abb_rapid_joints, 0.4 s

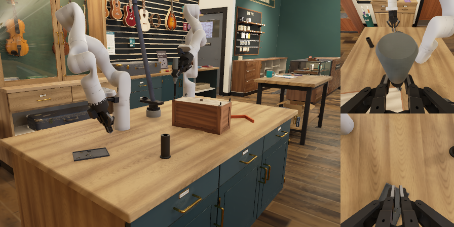R joints -85 44 -44 100 16 65 123, 295 -605 116, -3 37 -93, 100 -4 -5, 8. L joints 63 2 23 125 -70 40 -79, 262 -82 318, -1 -76 -65, -100 0 1, 30. Camera 1226 -1304 464, -62 75 -24, 77 64 1
T_ROB_R: MoveAbsJ [-85.2,43.5,-43.6,100.0,16.5,64.9,123.4], vmax, fine, tool0;
T_ROB_R: g_MoveTo 8.0;
T_ROB_L: MoveAbsJ [62.7,2.0,23.0,125.0,-69.9,39.6,-78.7], vmax, fine, tool0;
T_ROB_L: g_MoveTo 30.0;

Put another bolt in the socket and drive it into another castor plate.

T_ROB_R: MoveAbsJ [-86.5,39.7,-36.8,106.4,28.1,47.9,120.3], vmax, fine, tool0;
T_ROB_R: g_MoveTo 9.0;
T_ROB_L: MoveAbsJ [62.7,2.0,23.0,125.0,-70.0,39.6,-78.5], vmax, fine, tool0;
T_ROB_L: g_MoveTo 0.0;
